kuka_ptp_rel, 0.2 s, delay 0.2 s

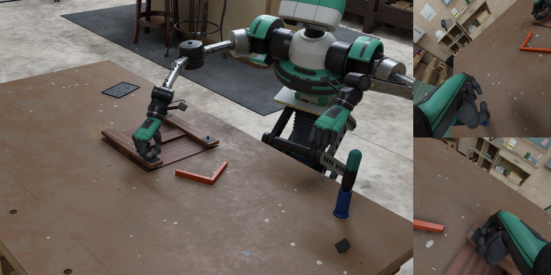R joints 94 41 -84 64 71 -46 37, 746 -242 788, 5 20 -98, 100 -8 3, 0, tips 18 36 106, 19 54 108, 6 44 66, -10 42 59, -21 41 53. L joints 99 69 -70 110 77 -71 26, 572 260 934, 1 0 -100, -97 26 -1, 9, tips 18 -30 107, 18 -64 107, 6 -44 74, -10 -40 66, -22 -39 59. Torso joints 143. Base. Camera 1988 741 1714, -75 -47 -47, -55 83 5

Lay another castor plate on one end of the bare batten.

R: PTP_REL {A1 -0.10, A2 0.21, A3 -0.06, A4 0.59, A5 -0.38, A6 0.00, A7 0.55}
L: GRIP(9.2)
